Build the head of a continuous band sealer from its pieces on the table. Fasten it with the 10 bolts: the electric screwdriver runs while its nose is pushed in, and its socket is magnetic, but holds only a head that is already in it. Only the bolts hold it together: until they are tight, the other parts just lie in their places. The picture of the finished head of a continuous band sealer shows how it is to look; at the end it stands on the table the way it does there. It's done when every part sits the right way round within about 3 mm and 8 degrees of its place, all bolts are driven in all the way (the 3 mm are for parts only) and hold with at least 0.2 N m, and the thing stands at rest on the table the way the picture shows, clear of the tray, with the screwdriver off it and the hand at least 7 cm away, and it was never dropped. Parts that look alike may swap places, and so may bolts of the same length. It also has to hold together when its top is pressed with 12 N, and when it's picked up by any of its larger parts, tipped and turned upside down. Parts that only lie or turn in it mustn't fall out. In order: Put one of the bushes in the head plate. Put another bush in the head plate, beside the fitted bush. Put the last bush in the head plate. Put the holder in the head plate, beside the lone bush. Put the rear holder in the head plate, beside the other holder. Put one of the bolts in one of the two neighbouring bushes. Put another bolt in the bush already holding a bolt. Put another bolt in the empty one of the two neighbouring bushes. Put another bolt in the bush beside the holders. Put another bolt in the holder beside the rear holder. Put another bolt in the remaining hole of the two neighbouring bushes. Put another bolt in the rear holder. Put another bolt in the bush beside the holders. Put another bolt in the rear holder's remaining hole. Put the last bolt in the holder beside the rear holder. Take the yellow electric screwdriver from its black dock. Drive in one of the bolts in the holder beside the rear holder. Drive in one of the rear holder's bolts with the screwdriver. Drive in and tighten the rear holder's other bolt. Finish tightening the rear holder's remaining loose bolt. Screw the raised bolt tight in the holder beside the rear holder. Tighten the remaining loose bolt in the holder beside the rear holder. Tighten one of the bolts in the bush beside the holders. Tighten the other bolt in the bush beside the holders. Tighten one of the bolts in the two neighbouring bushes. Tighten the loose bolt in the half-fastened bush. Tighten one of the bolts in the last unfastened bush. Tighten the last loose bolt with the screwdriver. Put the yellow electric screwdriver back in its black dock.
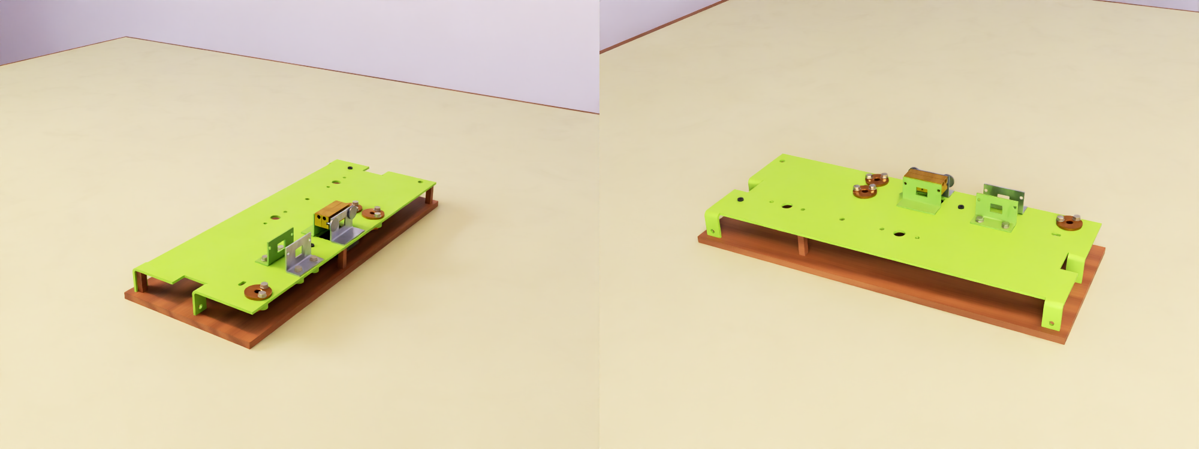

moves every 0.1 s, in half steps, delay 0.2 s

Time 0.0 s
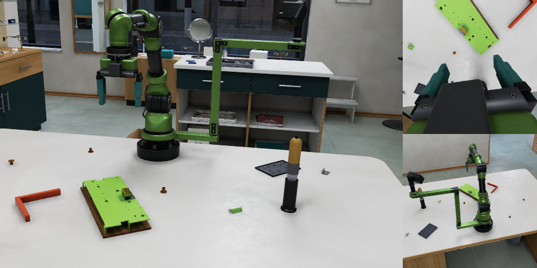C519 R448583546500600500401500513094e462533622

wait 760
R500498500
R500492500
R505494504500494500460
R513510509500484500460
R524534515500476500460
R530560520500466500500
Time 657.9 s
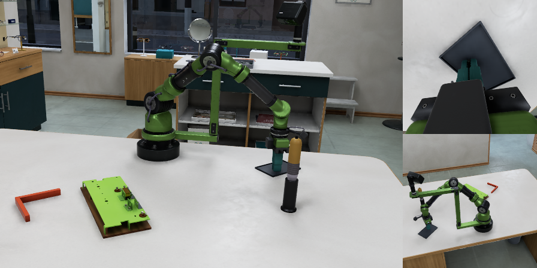C519 R579658616501600500488500599006e515556615

hold
hold
hold
R500498500
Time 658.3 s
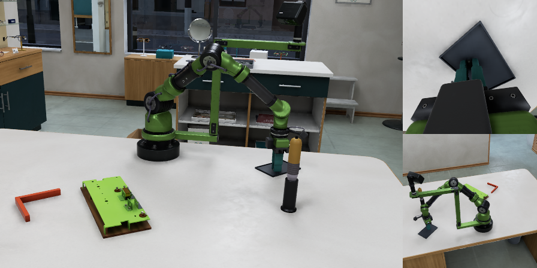C519 R579658616501600500488500599012e515556615

R500494500
R500486500
R500480500
R500484500
hold
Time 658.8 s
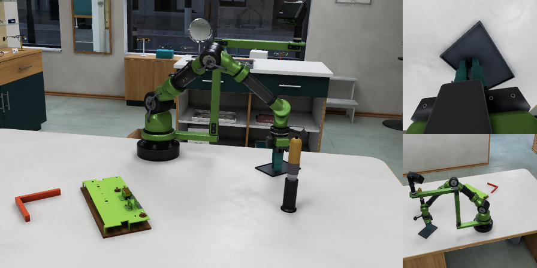C519 R579657616501600500488500599012e514555616

hold
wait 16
R500498500
R500490500501500498500
R500482500501500496500
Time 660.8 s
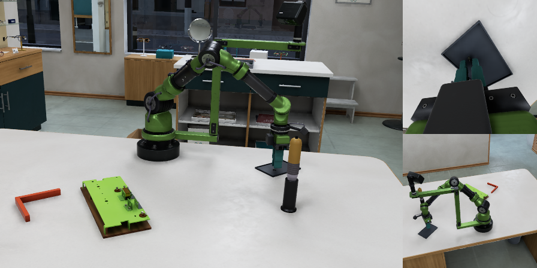C519 R579655616501600500488500599012e514554616

R500478500502500489500
R500480500503500479515
R499486502504500471500
R499492502504498464500e456470499
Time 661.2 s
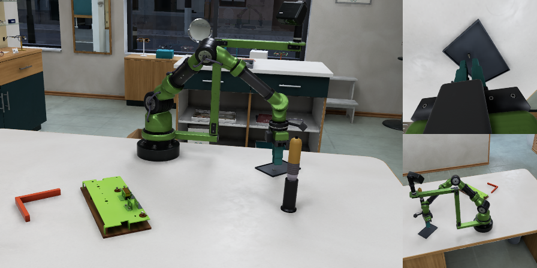C519 R579651616508600501488500599012e511551616

R498496499506500463500e459472504
R498496499506500463500e463478503
R498496499506500463500
R498498499504500461500e466494481
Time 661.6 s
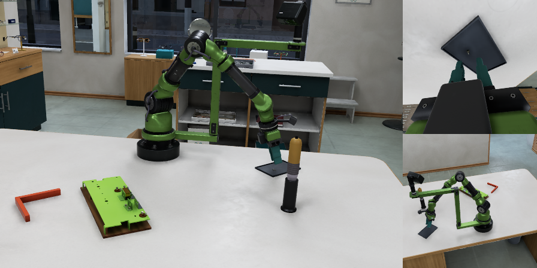C519 R579649616533594505487499599027e502545616

R500498500504500461500
R498498499503500463500
R498496499506500463500
R500496500506498463500e454546421
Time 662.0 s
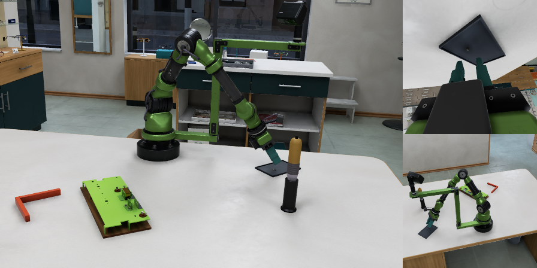C519 R578649616558581507487500599027e494544612

R500496500506498463500
R498498499504500464500
R500502500503500469500
R499506502504500477500
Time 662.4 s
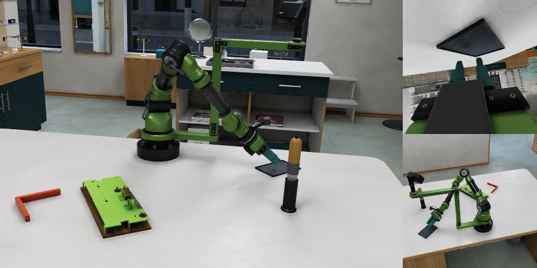C519 R578648616578562511487499599027e485553597

R499510502502500489500
R500510500
hold
R500502500
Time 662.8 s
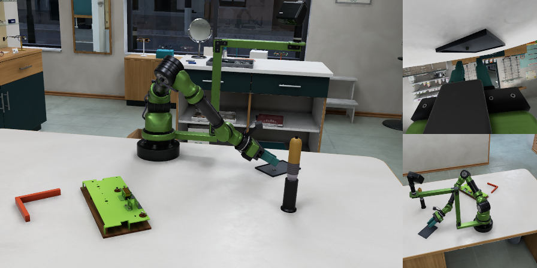C519 R578649616586550511487500599027e480564587

hold
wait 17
R500502500501500498486
R500508500
R503512500500502500500
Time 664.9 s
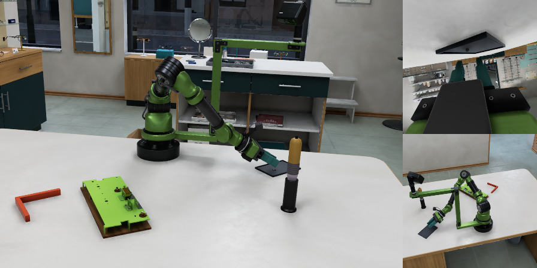C519 R578650616586551511487500599027e480564586

R502516501
R502518501500502500500
R500516500
R500514500
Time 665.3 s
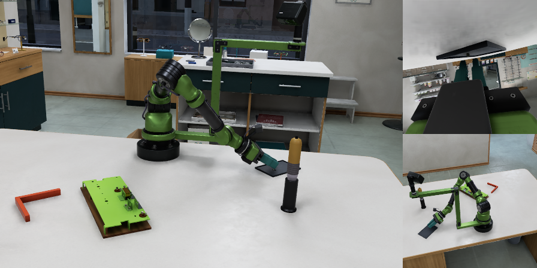C519 R578653616586550511488499599013e482566585

R500510500
hold
R501502498
R500502500500500500487
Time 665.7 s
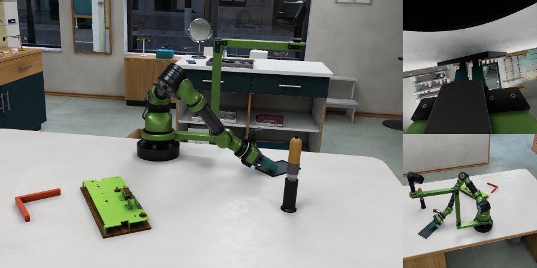C519 R578655616586550510488499599013e483569584

hold
hold
hold
R500502500
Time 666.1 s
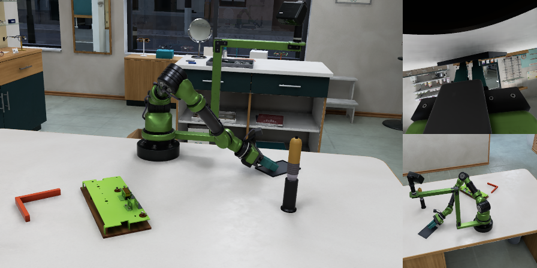C519 R578655616586550510488500599013e483569584

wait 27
R498496499
R498488499499500502500
R490480487498500506500
R479478466495500512500
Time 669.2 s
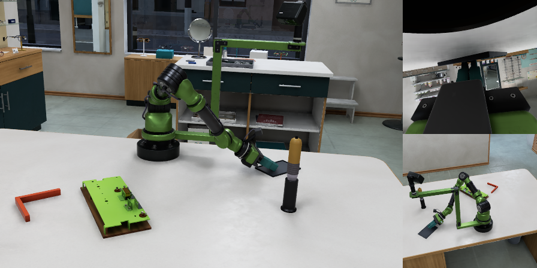C519 R578655616586550510488499599006e482569584

R465482446493500518500
R452490430490498523500
R443496419489498528500
R440496417489498528500
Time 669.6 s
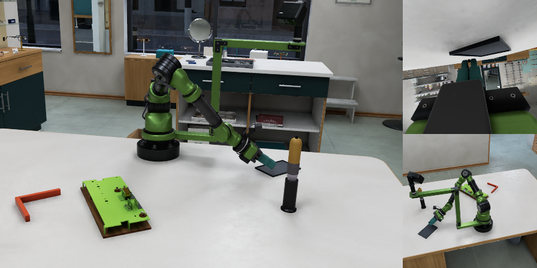C519 R574651609582557508488502599006e477561588

R436496418489496528500
R433498421489496528500
R432498423491498529500
R431496424491498529500e473486516
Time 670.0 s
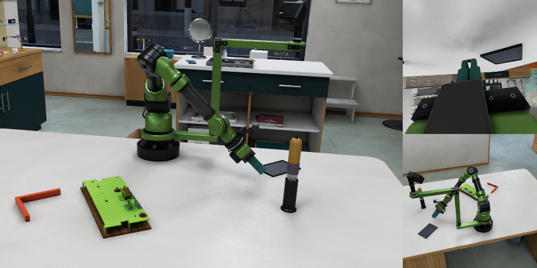C519 R561650591568573505485507599006e465555592

R428496425491496529500
R426498426491496529500
R425498428491496529500
R423496431491496529500
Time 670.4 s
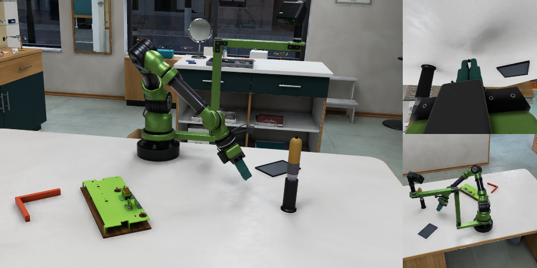C519 R545649575551586501481511598006e458552595

R420498431491496529500
R418498432494496529500e497498503
R416496435494494529500
R414496437492494530500
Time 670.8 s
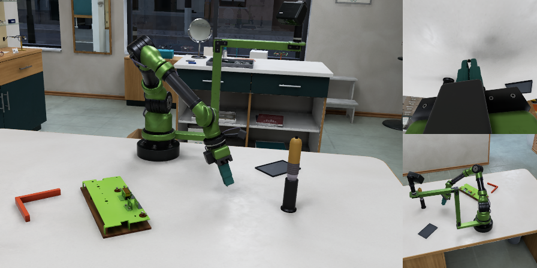C519 R529648559532595496475512596006e457550598

R415498440492496530500
R412498443494496529500
R412498446494496529500e501506493
R411498447495496530500
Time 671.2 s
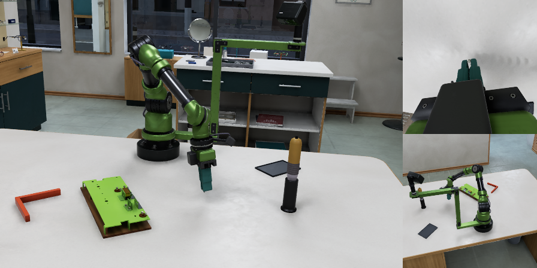C519 R510648546511599492469511594006e458549598

R408498450495494530500
R406496453495494530500
R406496456495496530500
R407498457496496529500
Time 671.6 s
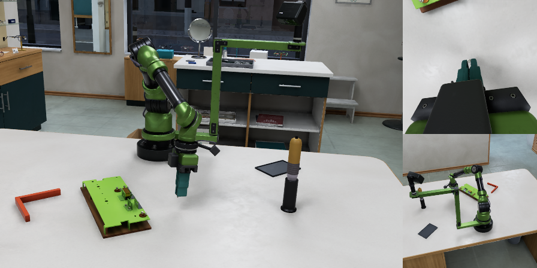C519 R490647534490599489463507593006e458551596

R422502465498496524500
R444508476498496517500
R468512488498498511500
R487514497e495510493
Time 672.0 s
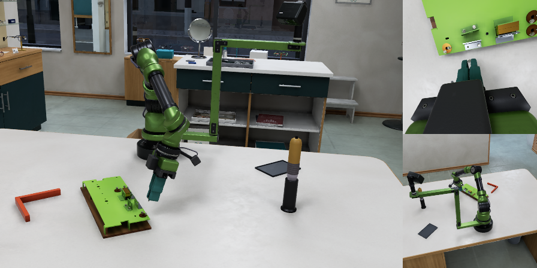C519 R471647525470594486460501591006e460553594

hold
R500504500
hold
hold
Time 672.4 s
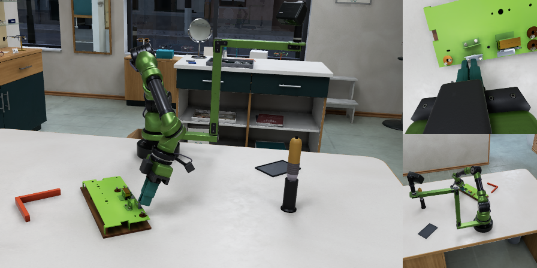C519 R467649524466593485459500591006e459555593

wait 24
R500504500
R500506500
R500508500
R500506500
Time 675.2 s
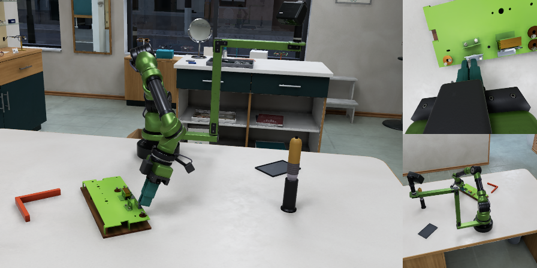C519 R467650524466593485459500591006e459555592

R500504500
R500504500
R500506500
R498506499
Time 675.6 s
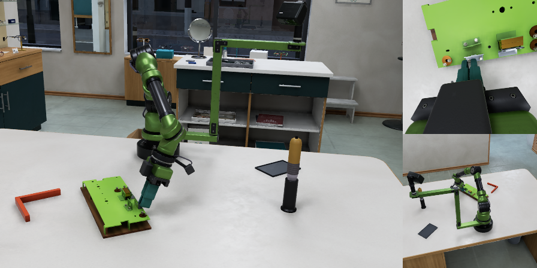C519 R467651524466593485459500591006e459555592

hold
R500500500
hold
hold
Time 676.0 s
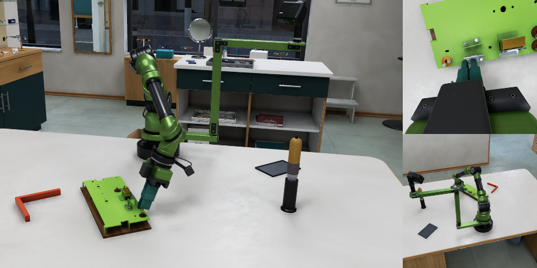C519 R467652524466593485459500591006e459556591

hold
hold
hold
R500500500500500500514
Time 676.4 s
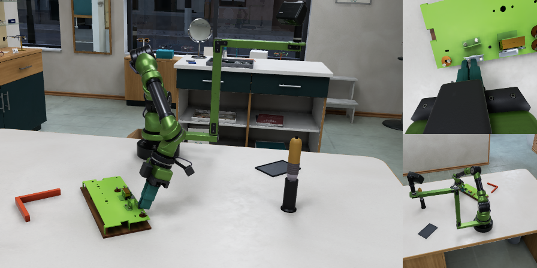C519 R467652524466593485459500591006e459556592

R500500500500500500504
hold
R500496500
R500492500
R500484500
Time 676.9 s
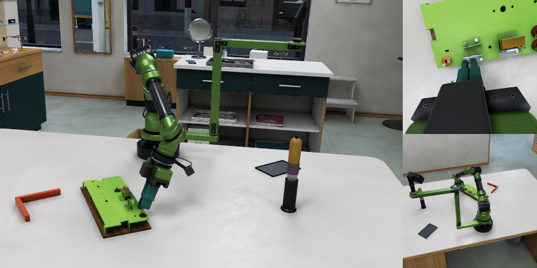C519 R467652524466593485459500591006e459556592

R500476500
R501476498
R500480500500500500517
R500486500
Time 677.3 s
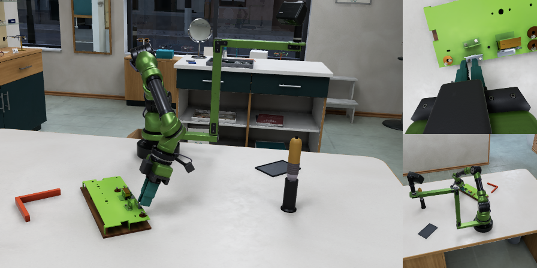C519 R467648524466593485459500591010e459554593

R500492500
hold
hold
hold
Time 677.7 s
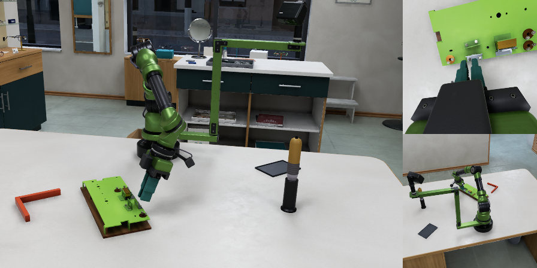C519 R467645524466593485459500591011e459553594

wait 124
R500498500
R502492501
R506482500501498498500
R518464500504490498500
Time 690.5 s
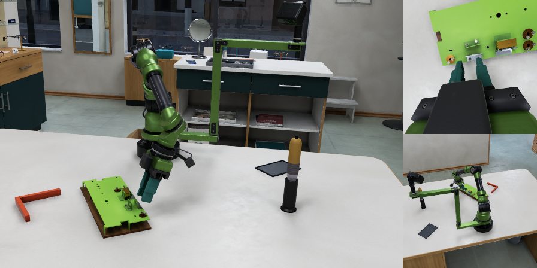C519 R467645524466593485459500591027e459553594

R537450500507482498500
R558444500510472498500
R572442502511464496531
R581444504512458495500
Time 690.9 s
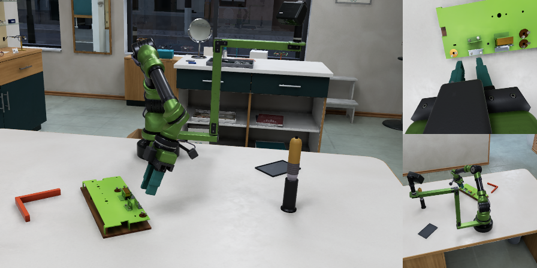C519 R471638524468593485452498588027e460550596

R584446504512456495500e517498502
R585450505511456496500
R587454506511456496500
R590456509510454495500
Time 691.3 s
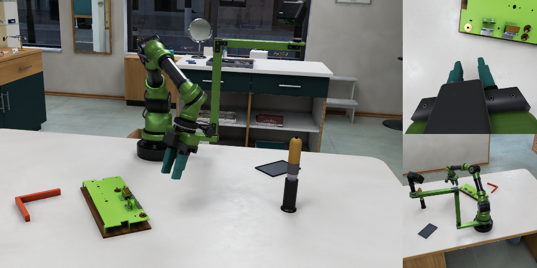C519 R488626524476596485428493569041e465549598

R592458510507454495500
R590458512507454495500
R589460513507454495500
R589462516507452495500
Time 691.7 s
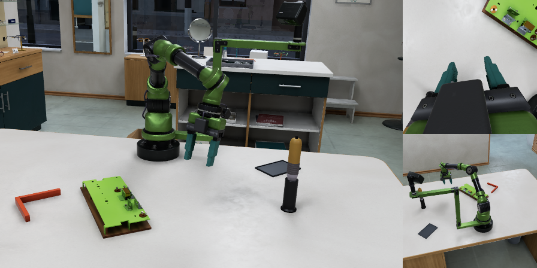C519 R505617526483597485411492545058e471549597

R591462517504452495500e536514492
R591462520502454494500
R590466522502454494500
R591466523501452496500
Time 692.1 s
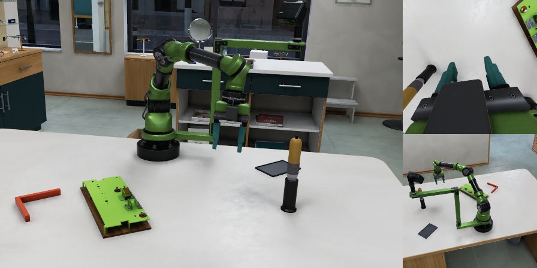C519 R527607529493599485400494506058e479551596

R591468523501452496500
R591472526500452494500
R593476530497452495500
R592478531495452493500
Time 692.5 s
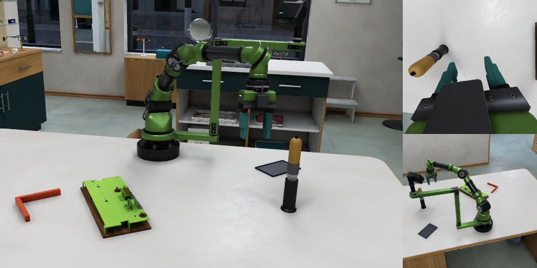C519 R547600534502599485404497471058e490555596

R587482530497454495500
R570490526495462496500
R550494519497474497500
R525496508498486499500
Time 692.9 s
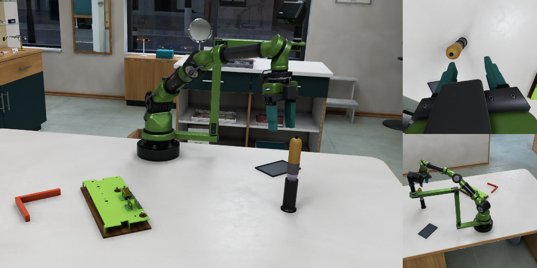C519 R566595541511598486420500440058e504562598

R509500502
R501500498
hold
hold
